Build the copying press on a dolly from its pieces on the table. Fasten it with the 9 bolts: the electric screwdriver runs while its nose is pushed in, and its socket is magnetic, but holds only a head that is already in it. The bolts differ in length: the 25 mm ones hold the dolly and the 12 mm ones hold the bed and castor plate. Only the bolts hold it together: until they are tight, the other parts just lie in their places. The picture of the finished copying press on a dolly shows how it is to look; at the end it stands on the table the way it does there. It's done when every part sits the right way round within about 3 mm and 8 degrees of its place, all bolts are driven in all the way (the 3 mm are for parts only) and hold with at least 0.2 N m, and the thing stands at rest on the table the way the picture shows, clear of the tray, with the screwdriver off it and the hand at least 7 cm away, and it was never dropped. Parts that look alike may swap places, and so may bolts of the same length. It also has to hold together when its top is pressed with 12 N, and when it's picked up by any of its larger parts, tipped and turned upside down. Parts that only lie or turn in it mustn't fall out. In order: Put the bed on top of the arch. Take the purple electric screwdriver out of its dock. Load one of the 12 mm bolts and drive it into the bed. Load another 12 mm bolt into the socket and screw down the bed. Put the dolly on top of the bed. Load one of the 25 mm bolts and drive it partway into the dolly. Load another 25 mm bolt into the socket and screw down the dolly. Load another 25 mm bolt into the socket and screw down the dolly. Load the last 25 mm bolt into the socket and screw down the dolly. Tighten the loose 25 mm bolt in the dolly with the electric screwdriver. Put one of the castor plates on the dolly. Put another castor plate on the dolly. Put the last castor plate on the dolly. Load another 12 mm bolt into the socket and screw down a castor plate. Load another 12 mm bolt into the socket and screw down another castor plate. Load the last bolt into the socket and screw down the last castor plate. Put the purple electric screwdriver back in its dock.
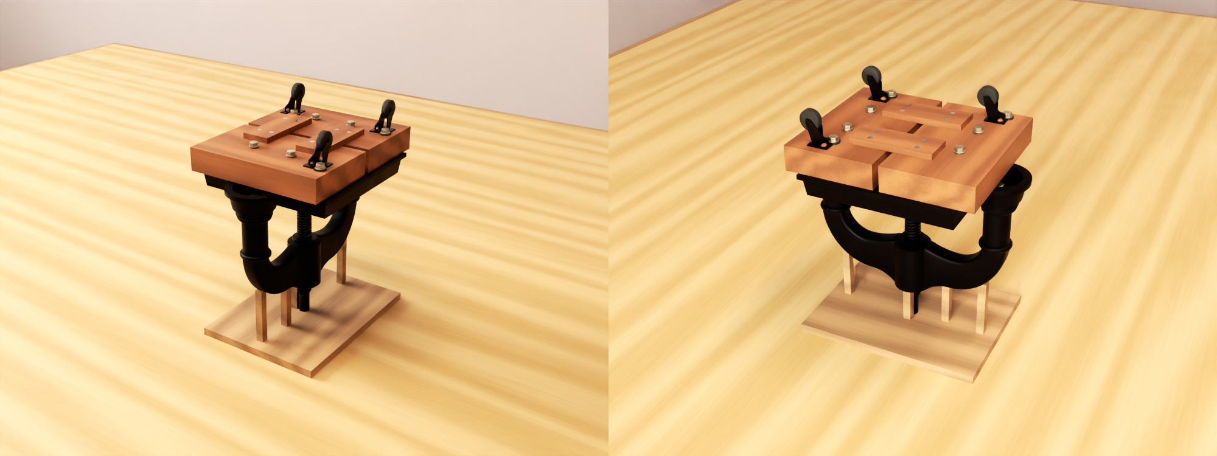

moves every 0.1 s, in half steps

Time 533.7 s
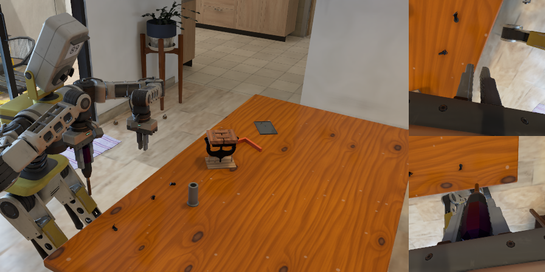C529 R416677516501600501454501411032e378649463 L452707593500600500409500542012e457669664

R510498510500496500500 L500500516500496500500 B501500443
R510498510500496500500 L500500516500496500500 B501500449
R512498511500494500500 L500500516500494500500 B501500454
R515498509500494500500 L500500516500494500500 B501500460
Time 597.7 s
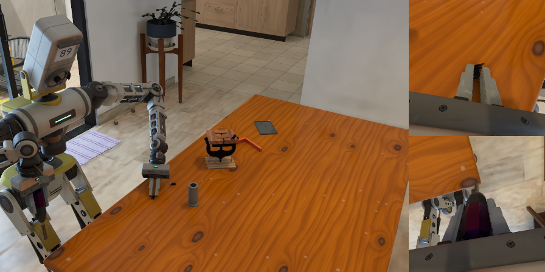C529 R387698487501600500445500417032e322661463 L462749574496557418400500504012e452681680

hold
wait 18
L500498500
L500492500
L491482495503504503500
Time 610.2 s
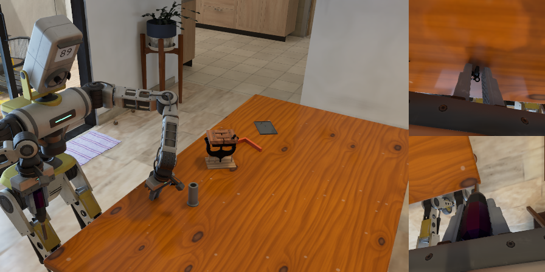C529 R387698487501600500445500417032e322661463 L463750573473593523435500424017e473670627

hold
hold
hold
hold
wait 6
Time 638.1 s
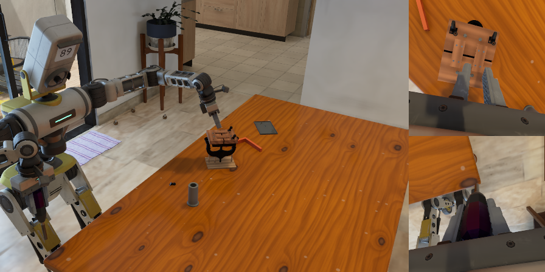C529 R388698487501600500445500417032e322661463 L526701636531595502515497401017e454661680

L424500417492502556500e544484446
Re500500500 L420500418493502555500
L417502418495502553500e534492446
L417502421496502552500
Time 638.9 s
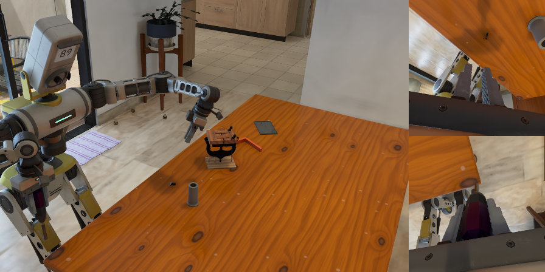C529 R388698487501600500445500417032e322661463 L492702604456590495512500401017e467661659

L454540457497502528500
L473564473497500518500
L487584487498500510500
L496596495
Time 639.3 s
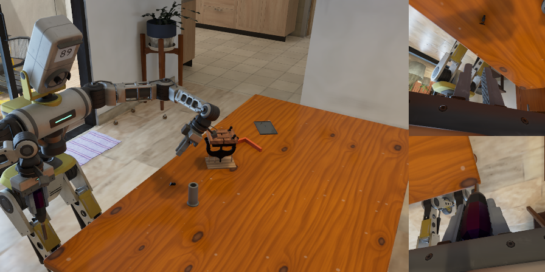C529 R387698487501600500445500417032e322661463 L485715597443582494510500401017e469668655

L500598497
L502590499
L503578500
L501556502
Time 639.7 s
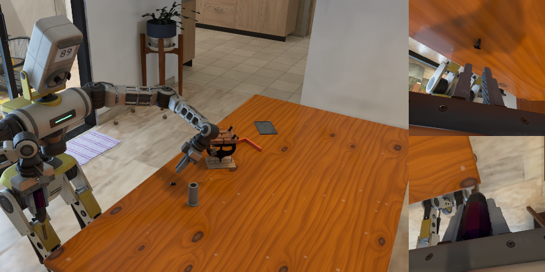C529 R387698487501600500445500417032e322661463 L485734597443582494510500401017e469675653

L501536502
L501518502
hold
hold
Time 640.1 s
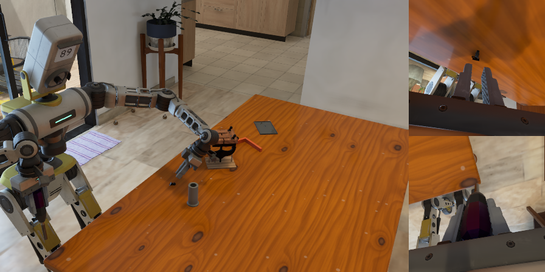C529 R387698487501600500445500417032e322661463 L485739597443582494510499401017e469677652

L500500500
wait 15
L496510501
L491520502
L486532501
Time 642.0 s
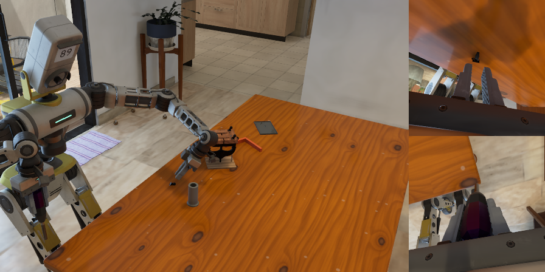C529 R387698487501600500445500417032e322661463 L484741597443582494510500401017e469678652

L480538501
L483536501
L489528499
L494520499
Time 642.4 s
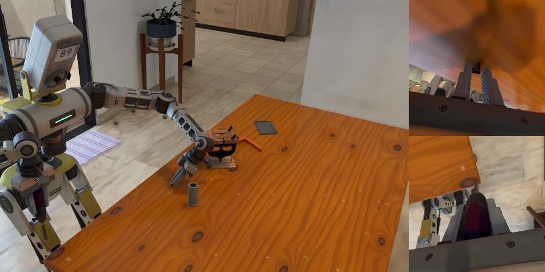C529 R387698487501600500445500417032e322661463 L481748597443582494510500401017e468681653

L497514500500500500483
hold
hold
hold
hold
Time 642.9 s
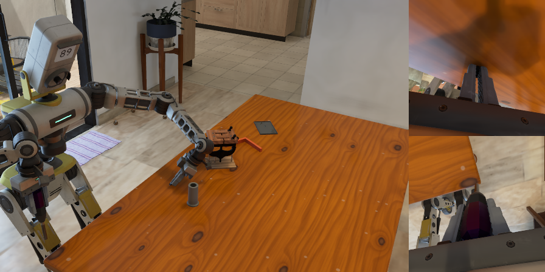C529 R387698487501600500445500417032e322661463 L481750597443582494510500401006e468681652

hold
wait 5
Le496516501
hold
hold
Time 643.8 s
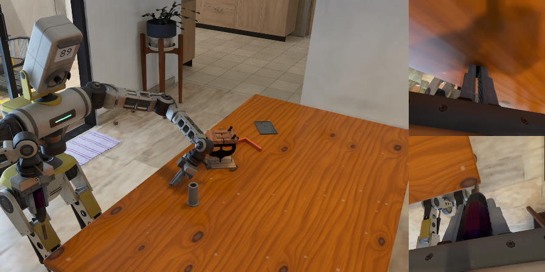C529 R387698487501600500445500417032e322661463 L481750597443582494510500401006e468683653

hold
hold
L499504498
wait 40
L499498498
L498492501502500499500
L498480504507500496500
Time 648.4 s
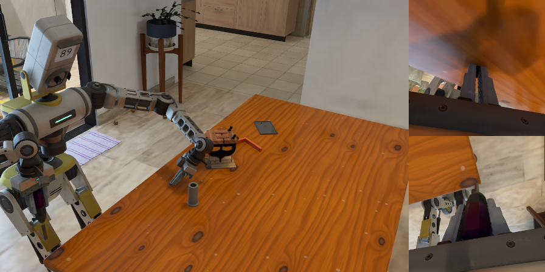C529 R388698487501600500445500417032e322661463 L481749597444582495510501401006e467683653

L499472508516502492500
L502470512529502481500
L504472517541502471500
L509476521549502459500
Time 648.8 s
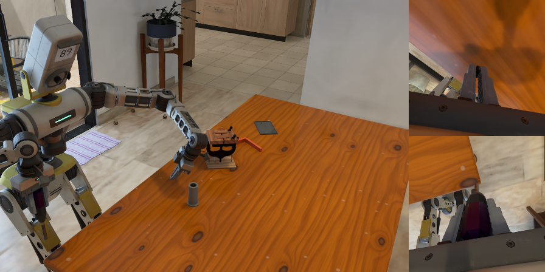C529 R387698487501600500445500417032e322661463 L481742600458589516511523403006e469678653

L518480522553502448500
L526484515548504439500
L534488506542506434500
L540490495530506429500
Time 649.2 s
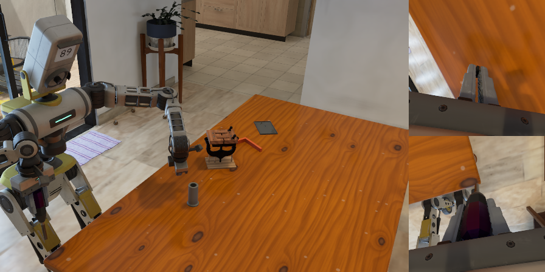C529 R387698487501600500445500417032e322661463 L487739603501588548526546415006e471673646

L544492484520508424500e510478455
L544494472509512423500
L541496458499514423500
L533506449489516426500e503512456
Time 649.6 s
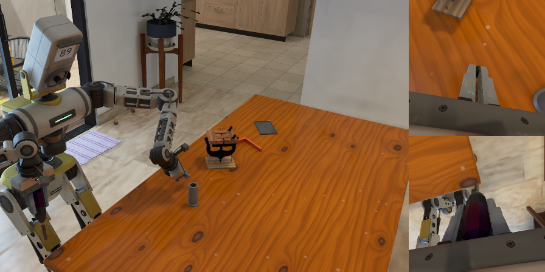C529 R387698487501600500445500417032e322661463 L496738596552570549541529414006e473671636

L527514444481516433500e501512450
L519524451480514447500e499512449
L514530463484512461500
L507530476489508478500
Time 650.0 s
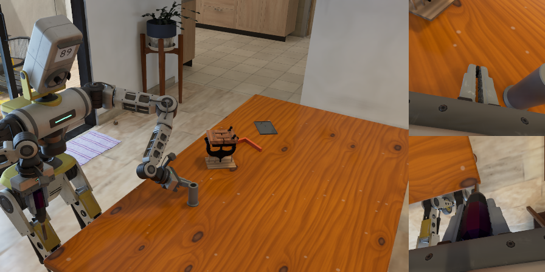C529 R387698487501600500445500417032e322661463 L500744587578552535539503408006e473675626

L501526489494504489500
L499518498
L498510501
hold
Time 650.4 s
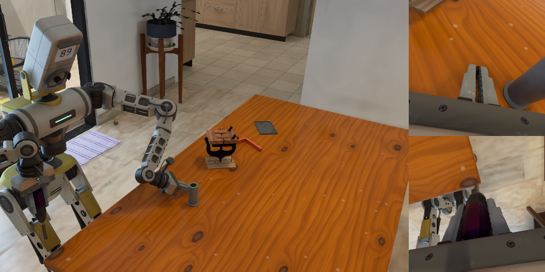C529 R387698487501600500445500417032e322661463 L500747586580550533538501407006e472678624

L500502500500500500515
L500502500500500500508
hold
hold
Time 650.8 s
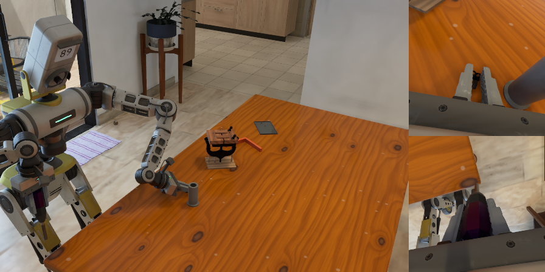C529 R387698487501600500445500417032e322661463 L500747586580550533538501407014e472678624

L500498500500500500508
hold
hold
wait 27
L500498500
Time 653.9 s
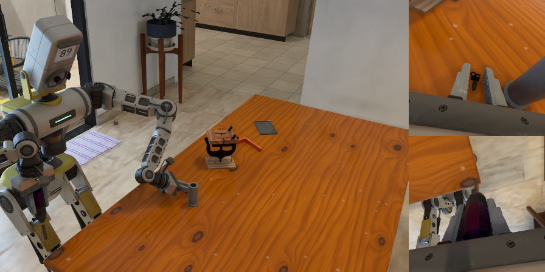C529 R387698487501600500445500417032e322661463 L500747586580550533538501407022e472678624

L500490500
L498482501503502503500
L496474501508506509500
L496470501518514516500
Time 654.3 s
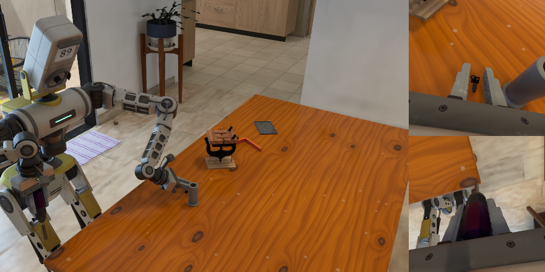C529 R388698487501600500445500417032e322661463 L499742586579552532534506406022e473675626

L498468501530524524500e505452509
L497472503541532534500
L498478504549540540500
L497486505554546544500
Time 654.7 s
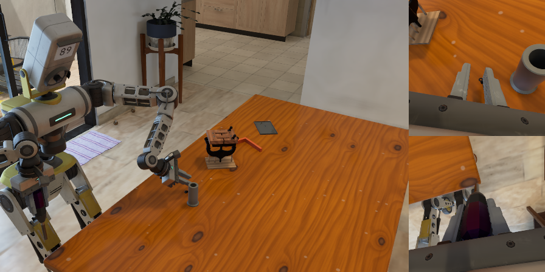C529 R387698487501600500445500417032e321660463 L499737586572562531503541409022e473665628

L497490505555550545500
L495492504553552545495
L494494502550554545500
L493496501548558543500e497482515
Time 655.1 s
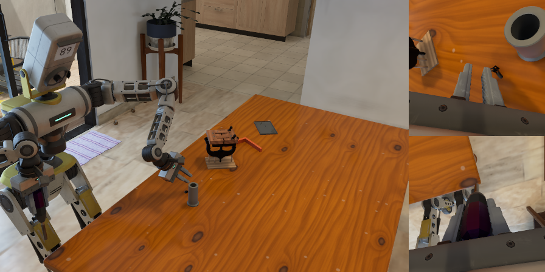C529 R387698487501600500445500417032e321660463 L498735587562572530454565440017e473657630

L493496501546560540500
L493496498543562540500
L495496497540566539500e498488517
L493500498539568541500e501502523
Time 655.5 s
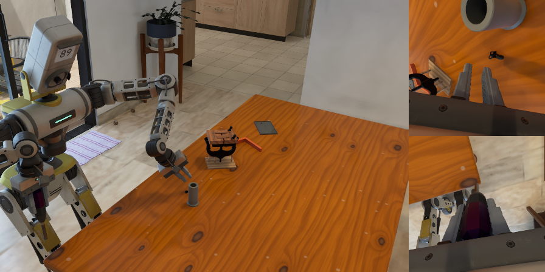C529 R388698487501600500445500417032e322661463 L496735586553581526418556491017e473654633

L493502498537570539500
L493502495534572535500
L492502491531576534500
L491504489528578534500
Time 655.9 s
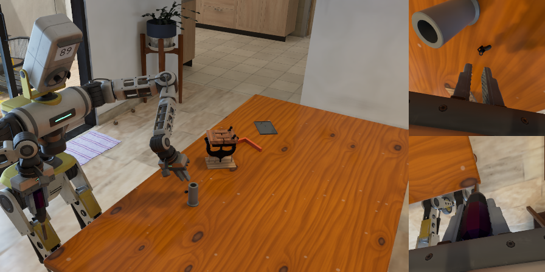C529 R387698487501600500445500417032e322660463 L495735585543588521418529549017e472653636

L492508491525578531500e498506520
L494510492521574529500
L494510492518566524500
L496508493514552517500
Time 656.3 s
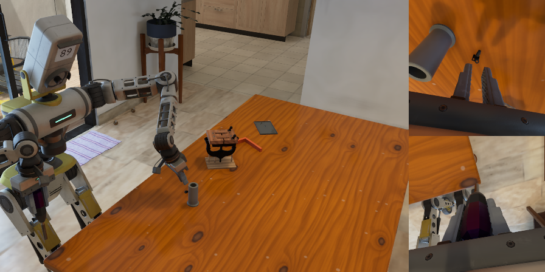C529 R388698487501600500445500417032e322661463 L493737583535593514451505587017e472653640

L497508497509536511500
L496506498505522506500
hold
L500500500
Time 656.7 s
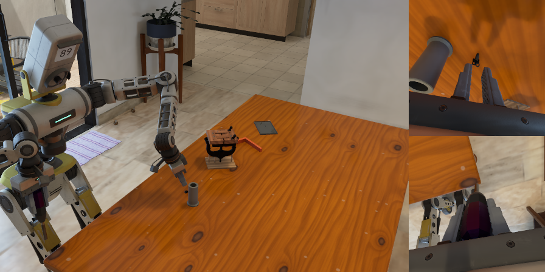C529 R387698487501600500445500417032e322661463 L493738583533594513463500593017e472653640

hold
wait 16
L501506502
L504518502
L507532502
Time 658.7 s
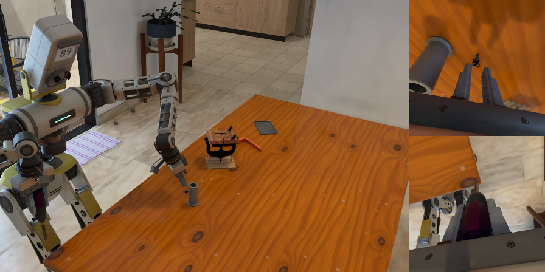C529 R387698487501600500445500417032e322661463 L493740583533594513463501593017e472654640

L511542504
L511540504
L508534504
L504524502
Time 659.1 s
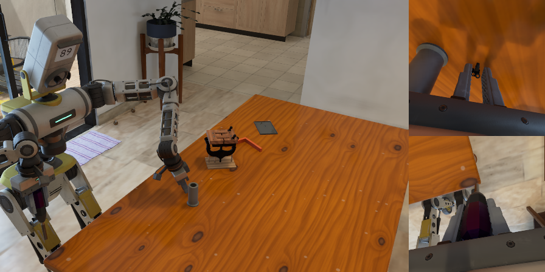C529 R388698487501600500445500417032e322661463 L495748583533594513463500593017e473659638

L503514500500500500500
L500508500500500500483
hold
hold
